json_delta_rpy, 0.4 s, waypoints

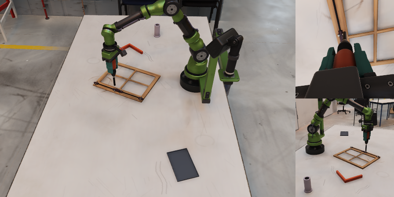R 451 71 148, 0 0 -100, -42 -91 0, 37. Camera 219 1229 1043, 3 -72 -69, -100 -4 -1

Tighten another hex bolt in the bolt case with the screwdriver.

{"arm": {"position": {"x": -1.2, "y": 2.1, "z": -0.8}, "rotation": {"roll": 0.2, "pitch": 0.1, "yaw": 0.0}, "grip": 0.00}}
